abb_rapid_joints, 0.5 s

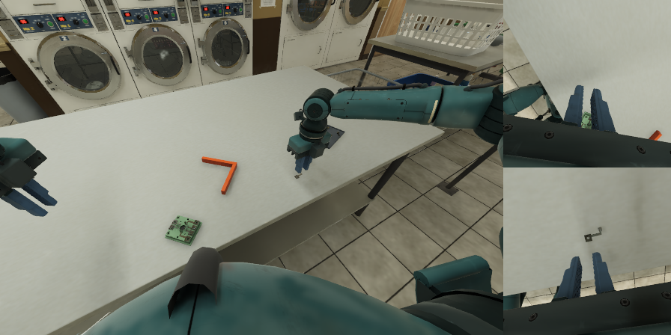R joints 95 50 -109 96 92 -75 -150, 480 -260 67, 0 1 -100, 27 -96 -1, 18. L joints 106 73 -99 116 -83 94 116, 388 330 183, 0 0 -100, 96 -29 0, 13. Torso joints 325. Base. Head -12 46. Camera 108 -17 494, 68 -15 -72, -21 -98 0
T_ROB_R: MoveAbsJ [95.2,49.8,-108.9,96.2,92.2,-74.8,-150.2], vmax, fine, tool0;
T_ROB_R: g_MoveTo 17.7;
T_ROB_L: MoveAbsJ [105.9,73.0,-98.5,116.0,-82.9,94.0,115.8], vmax, fine, tool0;
T_ROB_L: g_MoveTo 12.6;
Set_torso [325.1];
Set_base [0.0,0.0,0.0];
Set_head [-12.2,45.9];

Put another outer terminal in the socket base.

T_ROB_R: MoveAbsJ [92.1,49.7,-109.6,94.8,90.0,-72.1,-152.4], vmax, fine, tool0;
Set_base [-0.1,0.2,0.0];
